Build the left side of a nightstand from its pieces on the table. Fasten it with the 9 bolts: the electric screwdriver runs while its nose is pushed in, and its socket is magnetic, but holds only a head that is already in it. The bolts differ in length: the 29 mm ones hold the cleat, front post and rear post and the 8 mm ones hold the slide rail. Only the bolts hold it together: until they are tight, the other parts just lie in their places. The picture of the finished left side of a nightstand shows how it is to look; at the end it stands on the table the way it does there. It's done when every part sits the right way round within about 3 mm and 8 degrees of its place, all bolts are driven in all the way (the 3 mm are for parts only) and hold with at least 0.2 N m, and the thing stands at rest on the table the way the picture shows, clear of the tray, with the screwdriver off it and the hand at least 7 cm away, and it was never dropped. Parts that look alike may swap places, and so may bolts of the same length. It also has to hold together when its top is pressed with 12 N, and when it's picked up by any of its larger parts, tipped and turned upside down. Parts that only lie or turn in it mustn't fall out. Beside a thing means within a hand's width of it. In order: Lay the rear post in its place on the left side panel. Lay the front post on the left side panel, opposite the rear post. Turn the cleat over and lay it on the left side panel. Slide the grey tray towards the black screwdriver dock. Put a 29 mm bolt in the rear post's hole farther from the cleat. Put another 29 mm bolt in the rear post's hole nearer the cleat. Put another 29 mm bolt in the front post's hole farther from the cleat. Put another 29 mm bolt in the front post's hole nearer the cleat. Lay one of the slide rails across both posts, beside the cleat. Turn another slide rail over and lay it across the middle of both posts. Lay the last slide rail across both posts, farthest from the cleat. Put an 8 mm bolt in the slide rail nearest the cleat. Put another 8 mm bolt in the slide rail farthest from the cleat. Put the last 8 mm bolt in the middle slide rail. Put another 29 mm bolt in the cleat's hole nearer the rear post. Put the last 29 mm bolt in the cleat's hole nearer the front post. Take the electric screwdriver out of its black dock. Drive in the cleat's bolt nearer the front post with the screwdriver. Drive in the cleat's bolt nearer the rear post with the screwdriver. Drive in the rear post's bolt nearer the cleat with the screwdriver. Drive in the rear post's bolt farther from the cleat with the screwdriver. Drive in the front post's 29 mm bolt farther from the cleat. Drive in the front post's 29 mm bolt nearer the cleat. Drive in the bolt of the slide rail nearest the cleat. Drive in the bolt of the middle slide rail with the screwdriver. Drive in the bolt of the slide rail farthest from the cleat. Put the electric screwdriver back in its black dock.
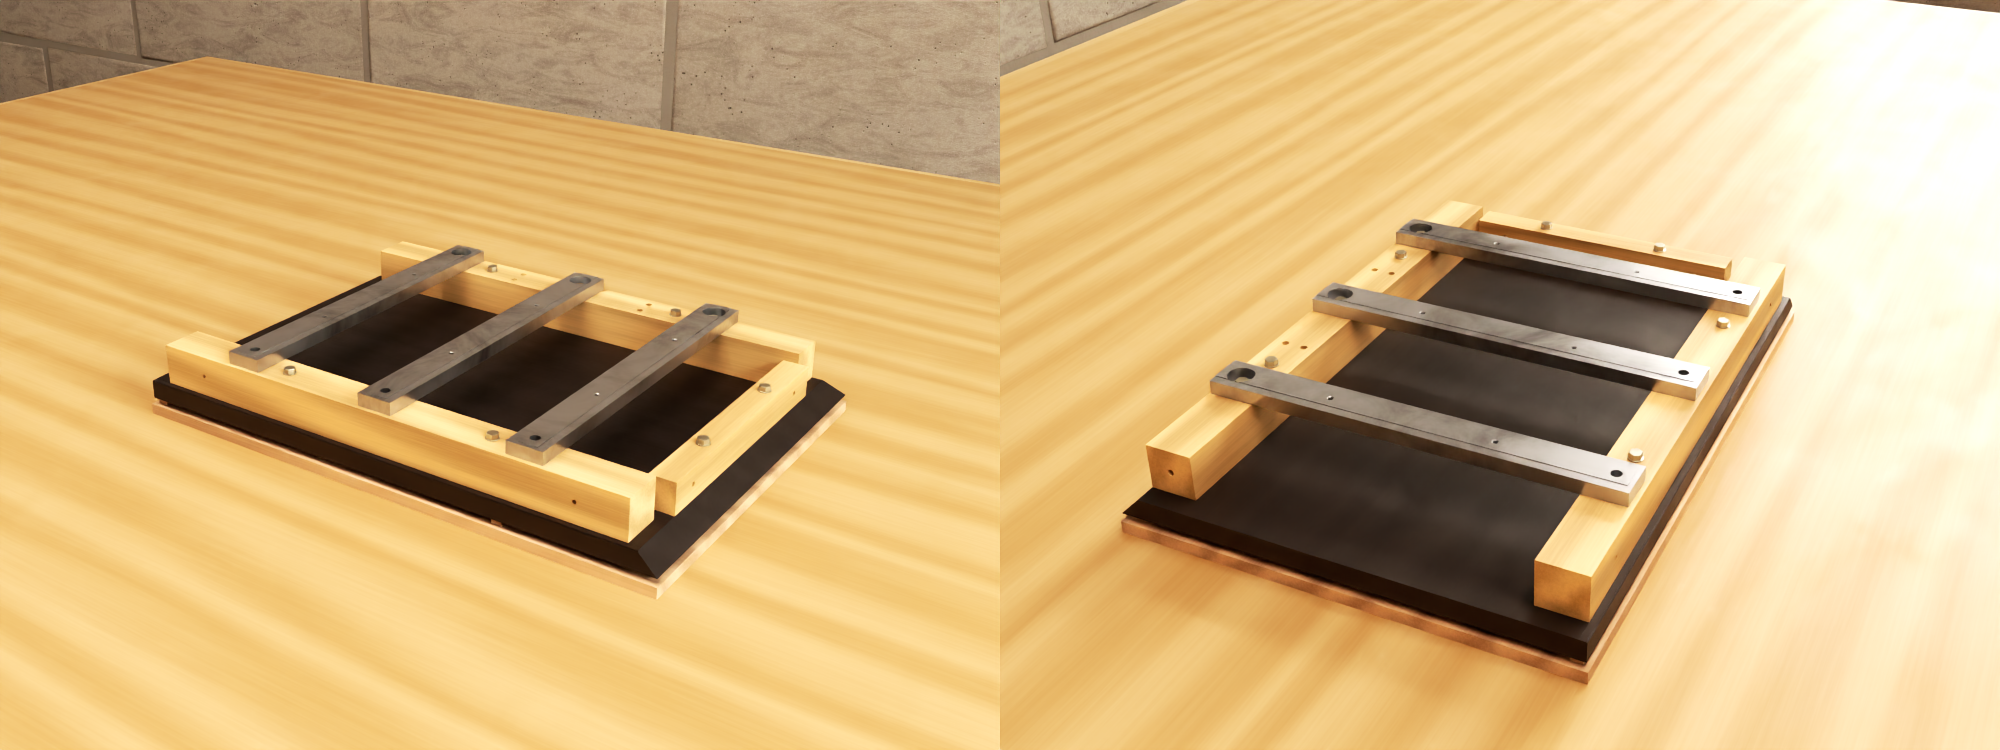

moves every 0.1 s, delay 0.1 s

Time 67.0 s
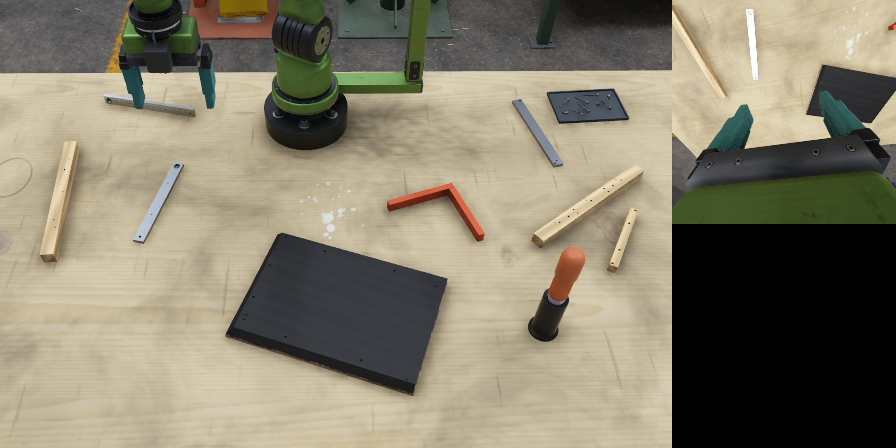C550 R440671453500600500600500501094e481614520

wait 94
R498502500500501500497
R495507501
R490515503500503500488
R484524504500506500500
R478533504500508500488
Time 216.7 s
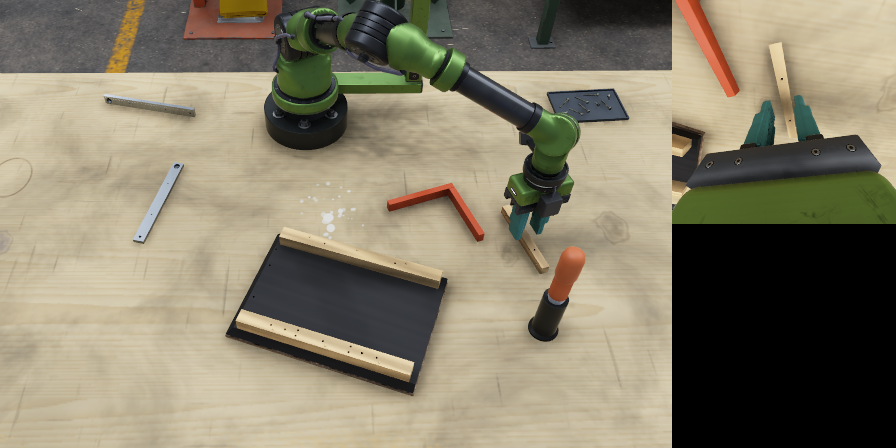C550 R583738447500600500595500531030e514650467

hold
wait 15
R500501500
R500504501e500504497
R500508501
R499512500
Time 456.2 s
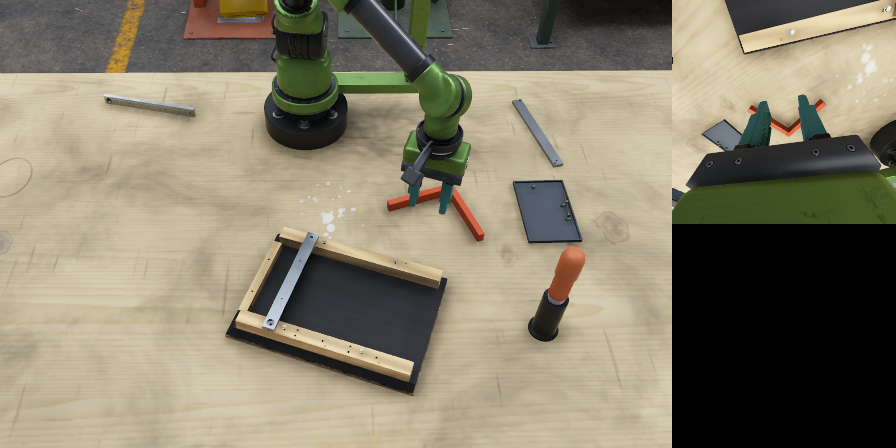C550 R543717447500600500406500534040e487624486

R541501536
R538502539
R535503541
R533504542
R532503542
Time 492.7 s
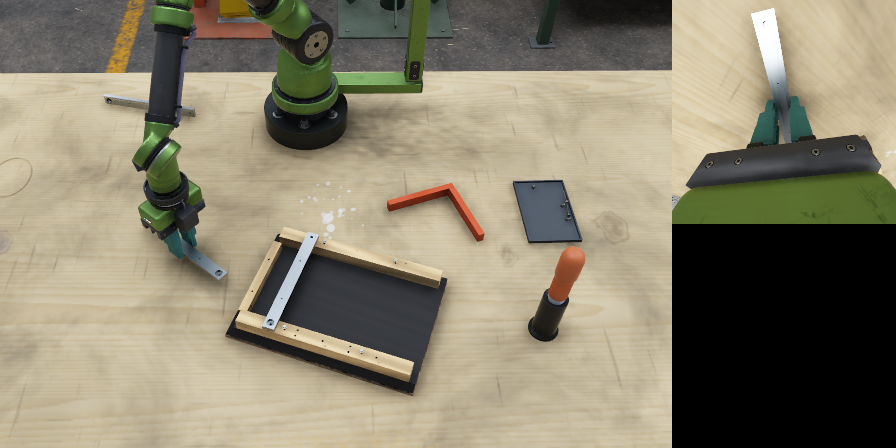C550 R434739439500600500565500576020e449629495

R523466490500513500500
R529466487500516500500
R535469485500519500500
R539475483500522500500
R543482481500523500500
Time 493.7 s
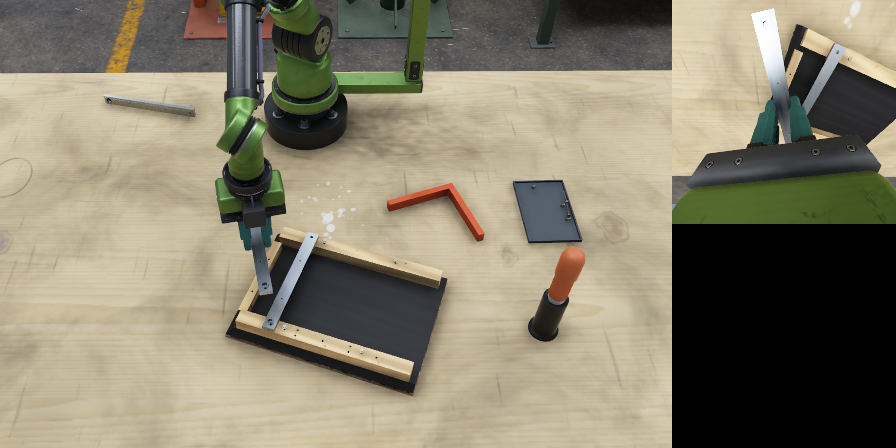C550 R474717421500600501599500512020e471624488

R545510481499522500500
R544511483500521500500e513512478
R541511486500519499500
R535510489499515499500
R525507493499510500500
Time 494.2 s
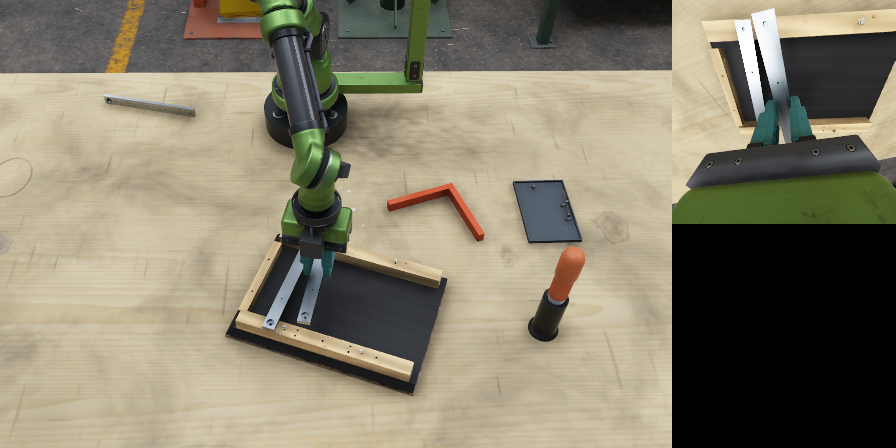C550 R497723412501600501597500474020e479630478

R515504496500506500500
hold
hold
R500499500
hold
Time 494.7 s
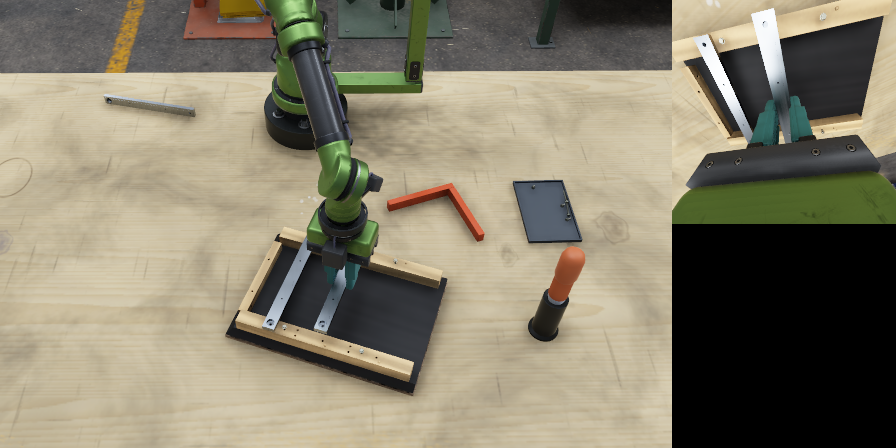C550 R502724411501600500594500467020e481631476

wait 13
R500502500
R500506499
R500511499
R500516500
R500517501
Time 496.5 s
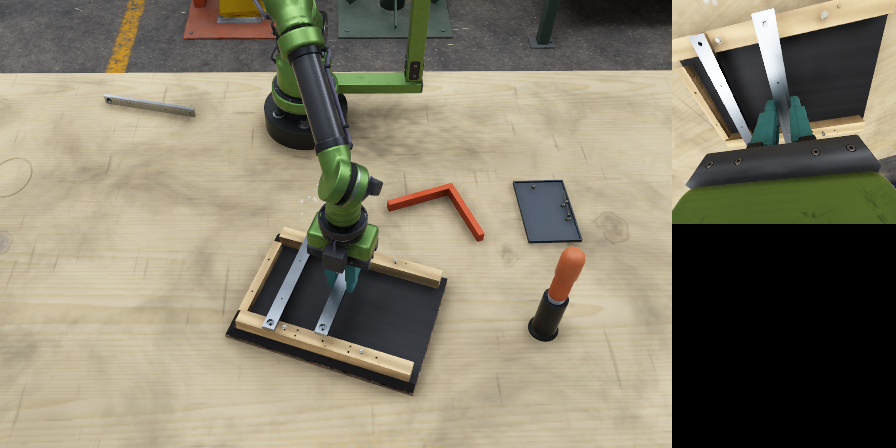C550 R502728411501600500594500467020e481633474

R500513501
R500508500
R500505500
R500503500
R499503500
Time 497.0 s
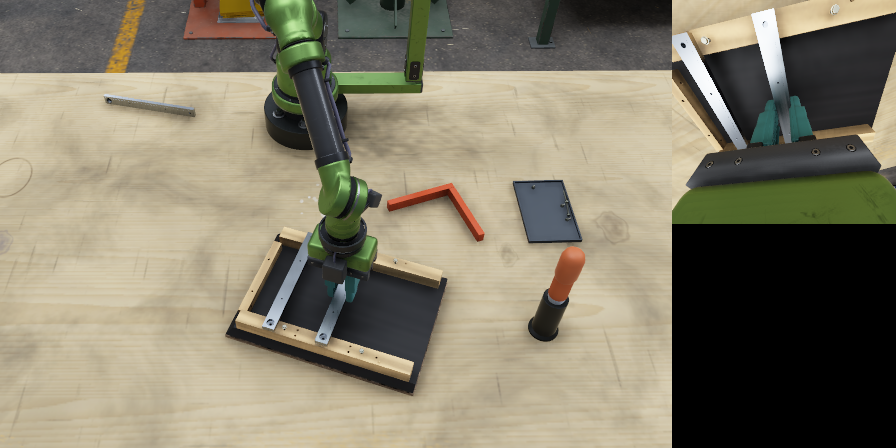C550 R502733411501600500594500467020e481634473

R499503500
R499503500
R500502500
hold
hold
R500502501500500500500
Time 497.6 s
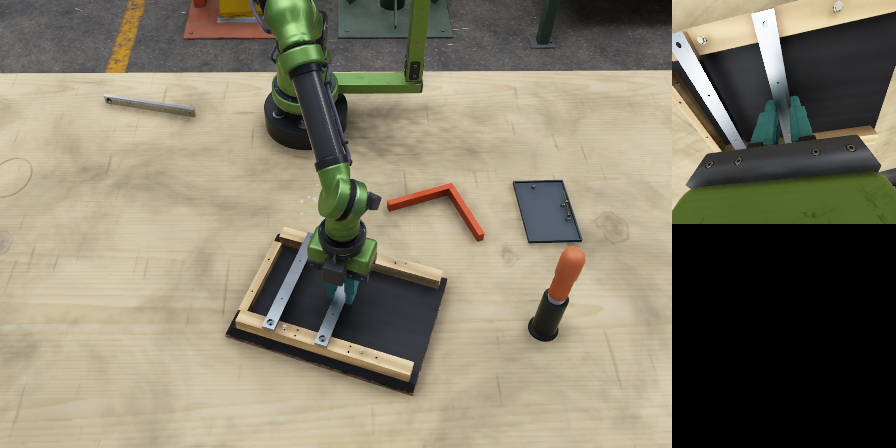C550 R502735411500600500594500467020e481635472

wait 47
R500502500500500500515
R500503500500500500513
hold
hold
hold
hold
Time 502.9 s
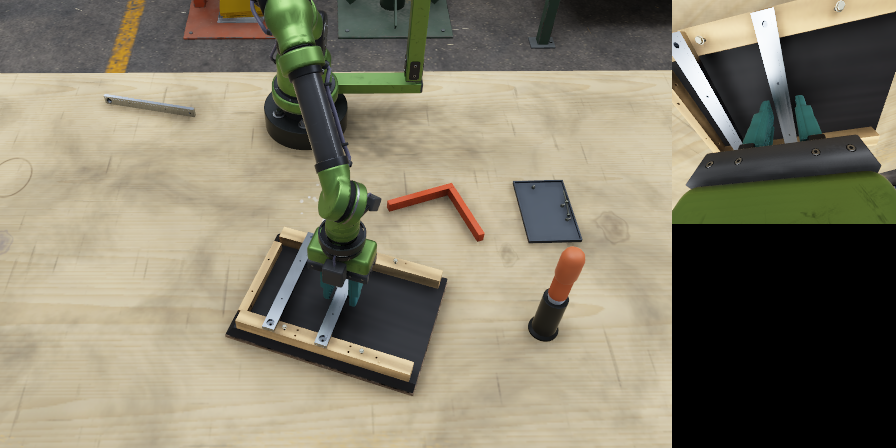C550 R502735411500600500594500467033e481635472

hold
R500497500
R500493500
R499488501500501500500
R497484502
R490481504500503500500
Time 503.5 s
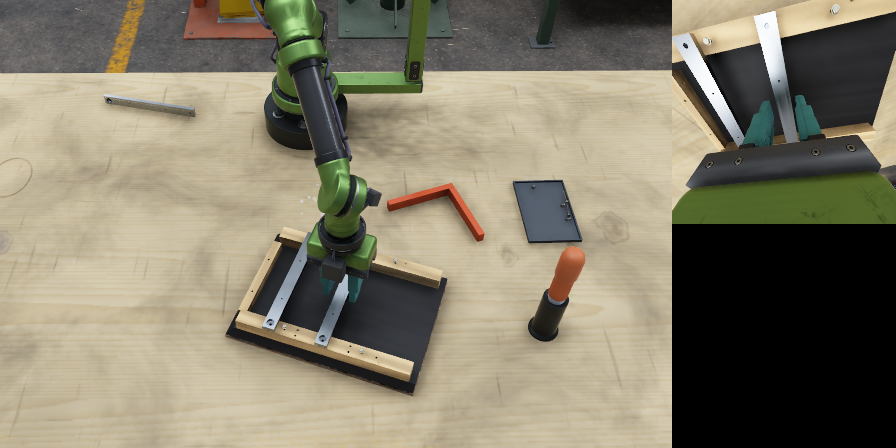C550 R502732411500600500594500466033e481634473

R481480508500506500500
R470483512500510500500
R461488517500513500500
R455492520501516500500
R453492520501516500500
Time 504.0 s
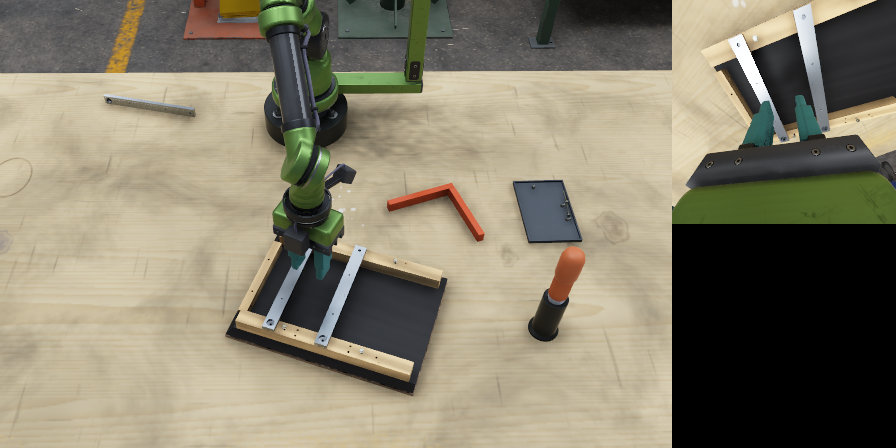C550 R487723417500600500587499451033e477627482

R451491521500516500500
R451490522500516500500
R451492523500517500500
R453494524501517501506
R456495523501517501500
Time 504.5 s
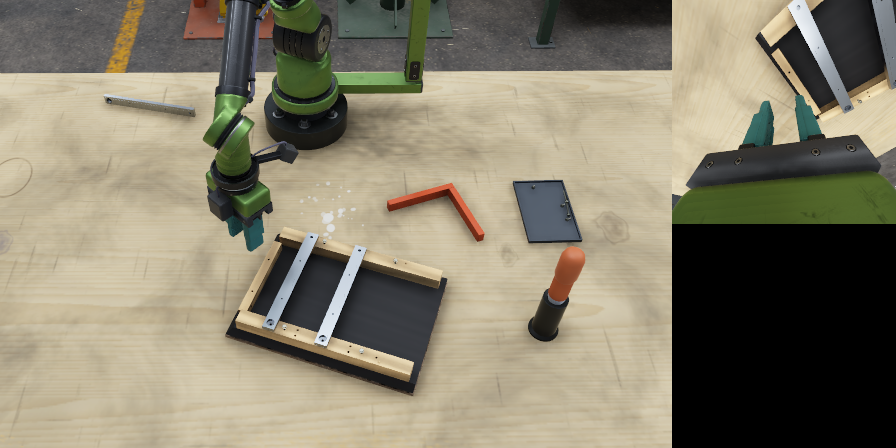C550 R459719430500600500566499425033e471621495

R457496523500518500505
R455496523500519500500
R453496524501519500500
R452496524500519500500e487500509
R452498525500519501500
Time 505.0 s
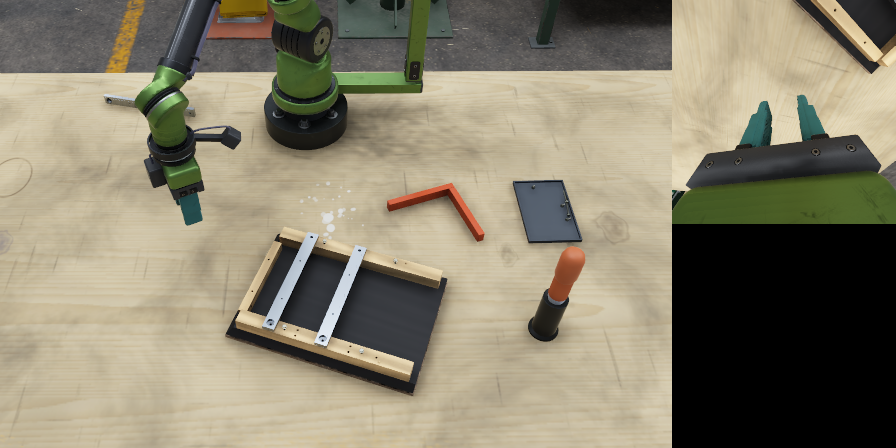C550 R437717441501600500540500408038e468619500

R454500527500519501500
R458501528500519500500
R461502533500518500500
R465503538501518500505
R468504542501519500500
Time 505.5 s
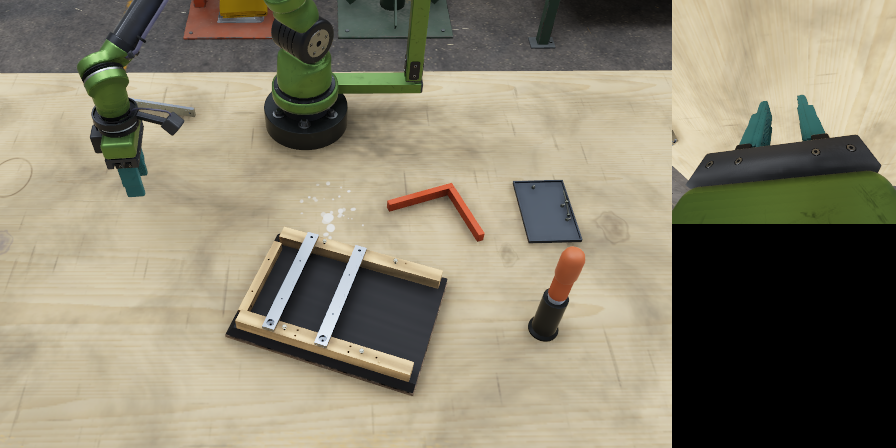C550 R414717457501600500506500400038e462620504

R469503543500519501500
R470504543500519501500
R472505542500519500497e493502502
R477507543500518500500
R483508544500518500500e496502500
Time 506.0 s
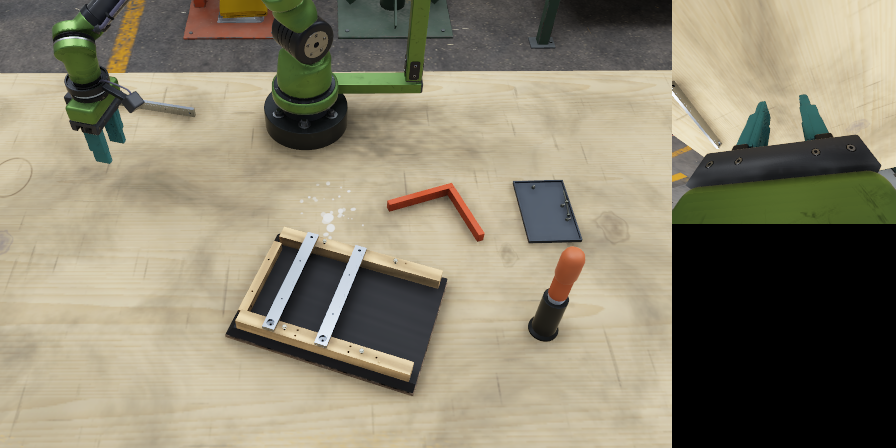C550 R397720482500600499468500405040e458620508

R487511547501519500500
R490513548501518500500e495503498
R492514550500518500500e493504497
R493515548500518501500e490505496
R495515545501517500500e488507496
